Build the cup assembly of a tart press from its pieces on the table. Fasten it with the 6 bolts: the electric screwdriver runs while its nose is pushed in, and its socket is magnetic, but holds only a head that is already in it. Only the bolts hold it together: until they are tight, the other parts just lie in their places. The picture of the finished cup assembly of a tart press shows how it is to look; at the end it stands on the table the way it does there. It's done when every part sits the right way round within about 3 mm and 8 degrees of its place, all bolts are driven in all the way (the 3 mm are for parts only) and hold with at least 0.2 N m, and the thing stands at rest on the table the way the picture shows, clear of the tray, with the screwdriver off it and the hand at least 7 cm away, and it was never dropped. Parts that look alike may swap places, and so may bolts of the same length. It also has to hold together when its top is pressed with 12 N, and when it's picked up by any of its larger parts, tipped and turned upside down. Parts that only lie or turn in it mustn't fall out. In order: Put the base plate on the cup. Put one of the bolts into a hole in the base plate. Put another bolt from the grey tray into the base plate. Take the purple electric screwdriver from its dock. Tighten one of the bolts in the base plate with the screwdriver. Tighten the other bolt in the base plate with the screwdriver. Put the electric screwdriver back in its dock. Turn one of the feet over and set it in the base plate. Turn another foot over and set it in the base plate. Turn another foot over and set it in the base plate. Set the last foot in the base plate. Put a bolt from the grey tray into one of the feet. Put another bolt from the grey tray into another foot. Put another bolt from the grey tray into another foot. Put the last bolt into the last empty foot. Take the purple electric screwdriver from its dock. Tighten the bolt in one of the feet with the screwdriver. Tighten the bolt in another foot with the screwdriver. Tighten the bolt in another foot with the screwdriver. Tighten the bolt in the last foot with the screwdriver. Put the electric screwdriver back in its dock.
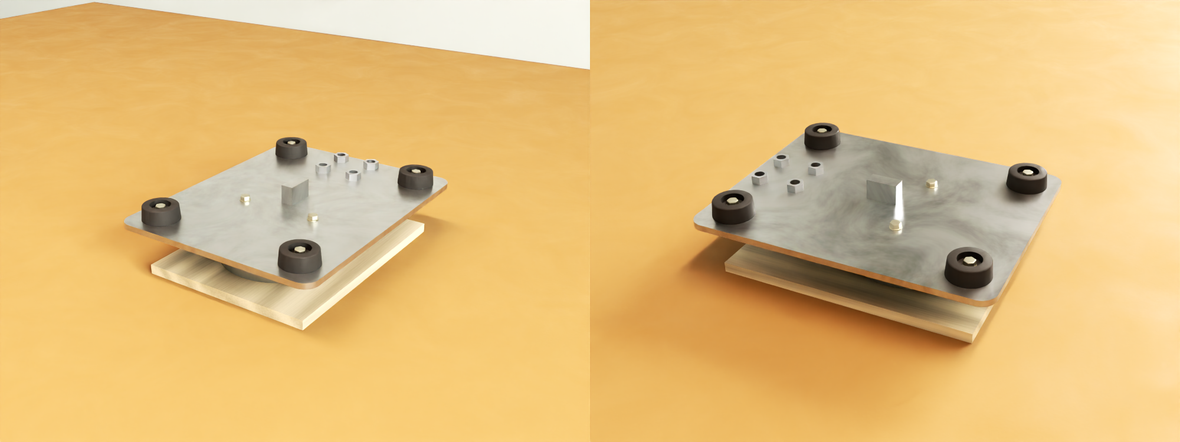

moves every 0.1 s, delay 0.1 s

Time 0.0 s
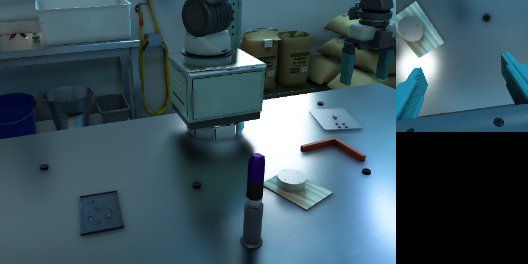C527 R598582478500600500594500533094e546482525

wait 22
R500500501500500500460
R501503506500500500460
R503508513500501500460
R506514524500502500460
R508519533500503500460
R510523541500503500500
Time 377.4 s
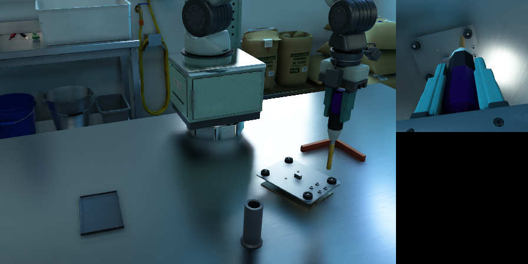C527 R578600468500600500566499425032e549485523

R470498536501477500500
R473500533501479501500
R480501526501484501500
R486502519500488500500
R492502510500493500500
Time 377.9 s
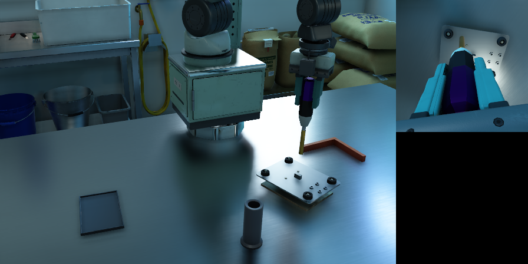C527 R566600484500600500588500452032e539478529

hold
hold
hold
R500499500
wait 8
R497503502
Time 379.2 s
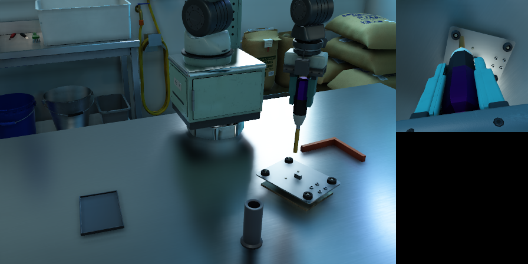C527 R564601486500600500590500455032e539477529

R494507505
R493510506
R495510505
R497506503
R499502501
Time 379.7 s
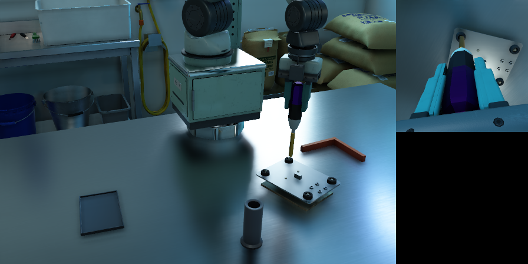C527 R562605488500600500590500455032e540478528

hold
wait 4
R500500500
hold
R500500500
R500500500
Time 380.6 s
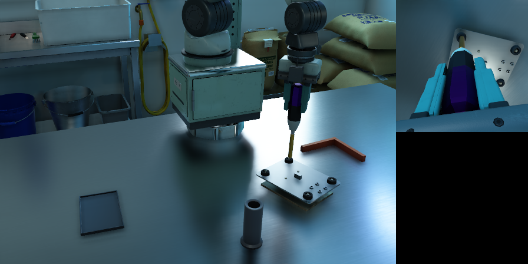C527 R562605488500600500590500455032e540478527

hold
R500501500
hold
R499500500
hold
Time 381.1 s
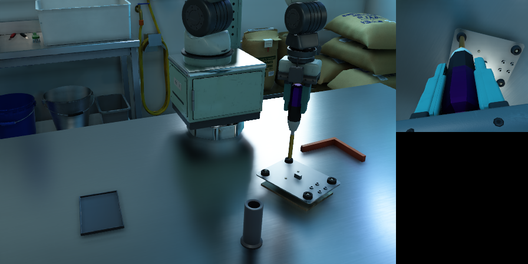C527 R562606488500600500590500455032e540479527

R498500500
hold
hold
R501499500
R502499501
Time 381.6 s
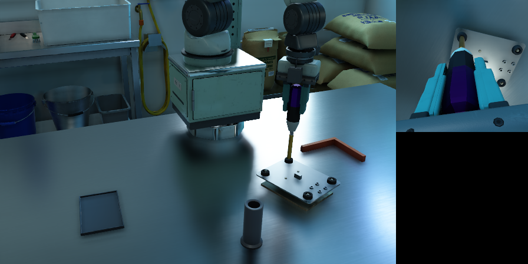C527 R561606488500600500590500455032e540479527

R502500501
R501500501
R500500501
R499500501
R498500500
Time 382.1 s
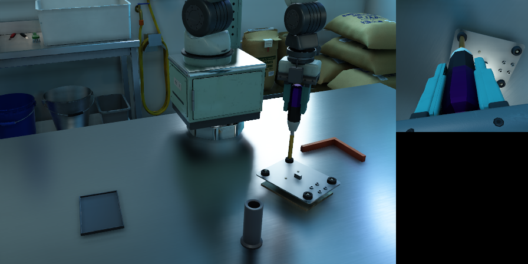C527 R562606489500600500590500455032e540479527

R498500499
R499500498
R500500498
R501500498
R502500499
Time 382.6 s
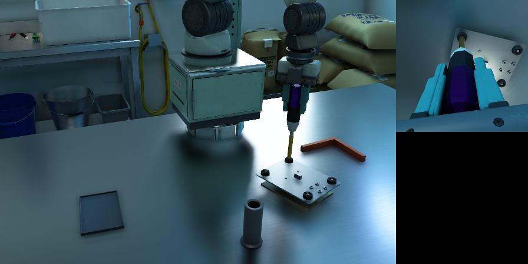C527 R561606488500600500590500455032e540479526

R502499500
R502500501
R501500502
hold
R499500502
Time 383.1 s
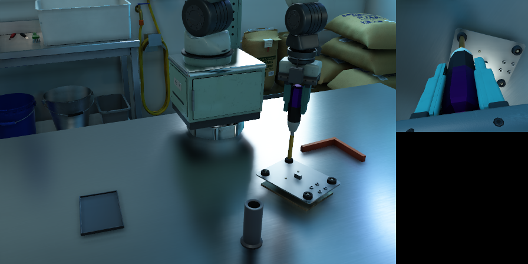C527 R562606488499600500589500455032e541479527

hold
R498499501
R498500499
hold
R500500499
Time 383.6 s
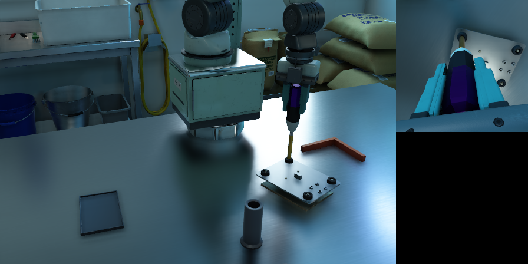C527 R561606488500600500590500455032e540479527

R502500500
hold
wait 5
R500501500
R500502500
R500503500
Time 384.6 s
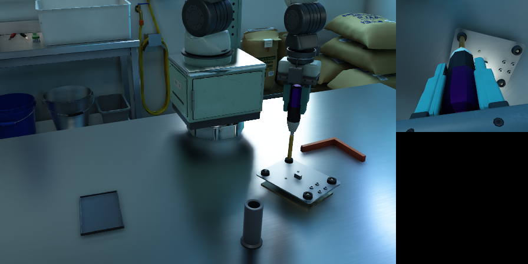C527 R561606488500600500590500455032e540479527

hold
R500503500
hold
hold
R500503501
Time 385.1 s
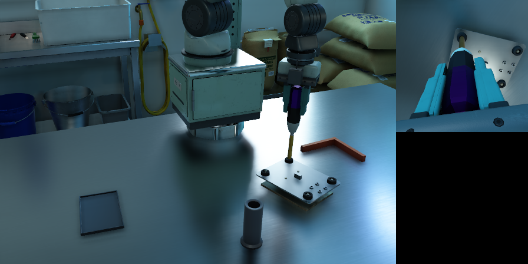C527 R561607488500600500590500455032e541479526

hold
hold
R500503500
hold
hold
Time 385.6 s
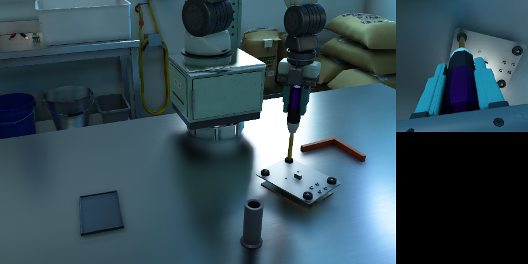C527 R561607488500600500590500455032e541479526

hold
R500503500
hold
hold
R500503501
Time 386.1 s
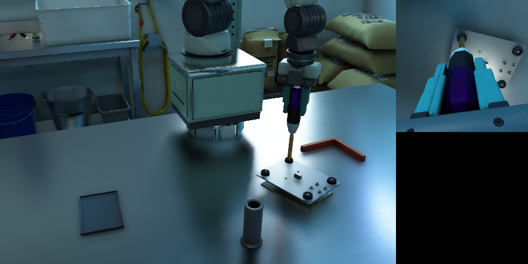C527 R561607488500600500590500455032e541479526

R500504501
hold
R500503500
hold
hold
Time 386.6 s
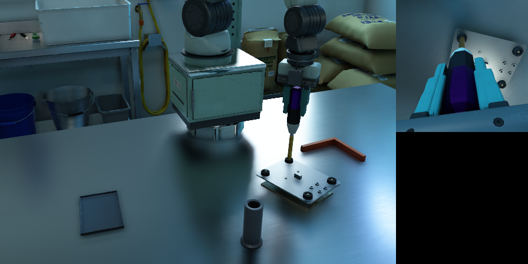C527 R562608488500600500590500456032e541479526

hold
hold
hold
hold
hold
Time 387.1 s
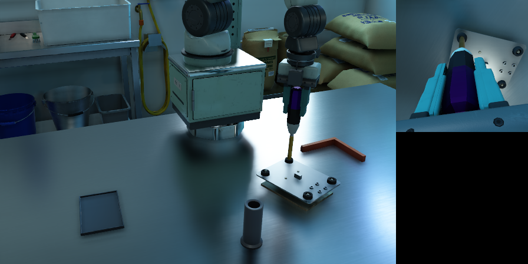C527 R561608488500600500590500455032e541479526

R500504500
hold
hold
hold
hold
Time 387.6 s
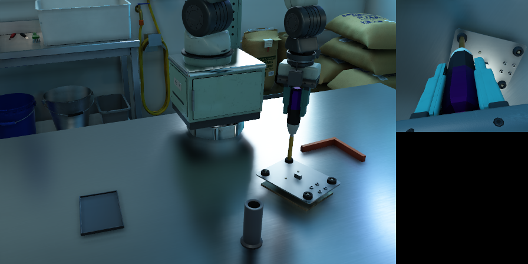C527 R562608488500600500590500455032e541480526

hold
hold
hold
R500504501
hold
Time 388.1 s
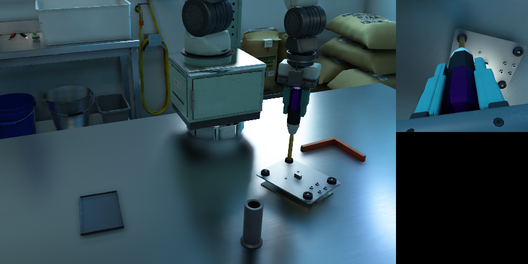C527 R562608488500600500590500455032e541480526

hold
R500503500
hold
hold
hold
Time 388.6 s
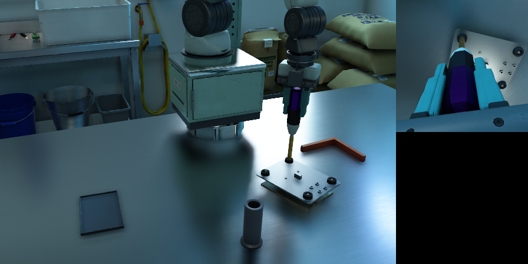C527 R562608488500600500590500455032e541480526

hold
R500504500
hold
hold
hold
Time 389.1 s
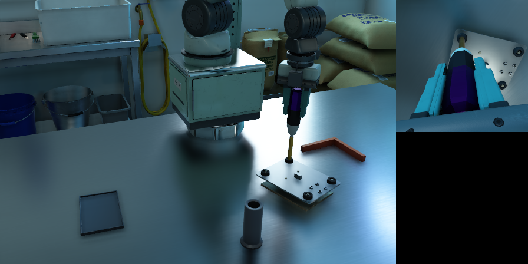C527 R562608488500600500590500455032e542480525

hold
hold
hold
hold
hold
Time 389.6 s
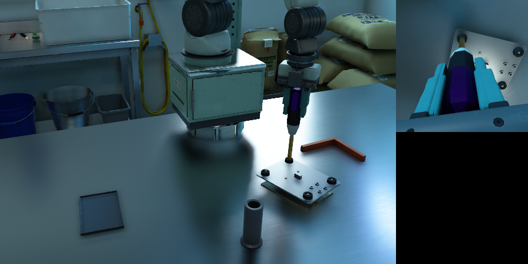C527 R562609488500600500590500455033e542480525

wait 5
R500501500
R500496500
R500491500
R500488500
R499485499
R497484496500498500500
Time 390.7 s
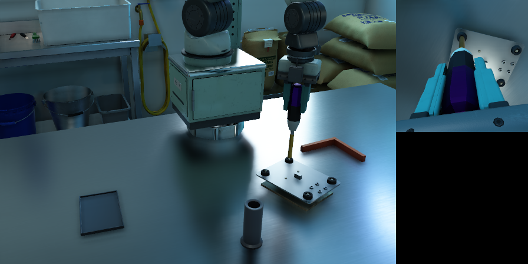C527 R561604488500600500590500455033e539478528

R492486491500495500500
R483490481500491500500
R476495472500488500500
R473498469500487500500
R474500470500488500500
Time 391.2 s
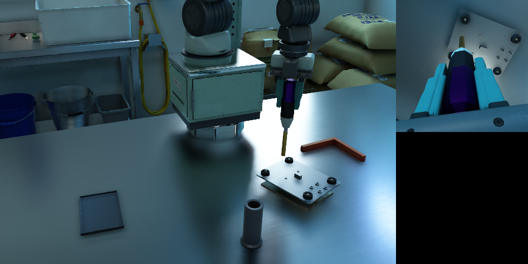C527 R552600478500600500596500470033e533477524

R479500477500491500500
R487499485500494500500
R494499493
hold
hold
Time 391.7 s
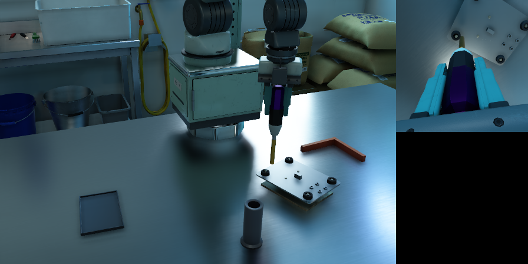C527 R546600471500600500598500480033e530478520

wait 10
R496503501
R492508503
R491511503
R493510502
R497506501
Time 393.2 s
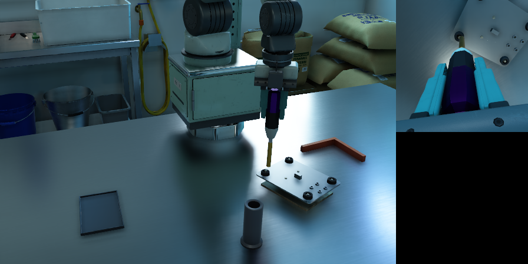C527 R543604472500600500598500480033e530479518

hold
hold
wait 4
R500500500
hold
R500500500
